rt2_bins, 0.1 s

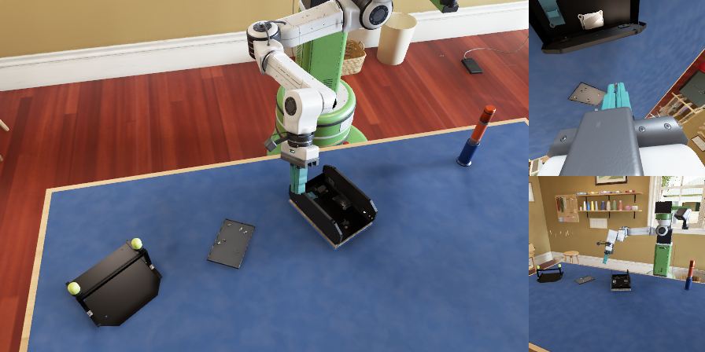R 851 -361 945, 45 -10 -89, 81 46 36, 5. Base. Camera 1539 -594 1819, -64 13 -75, 20 98 0

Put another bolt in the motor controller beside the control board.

0 123 138 130 137 129 124 254 128 128 128
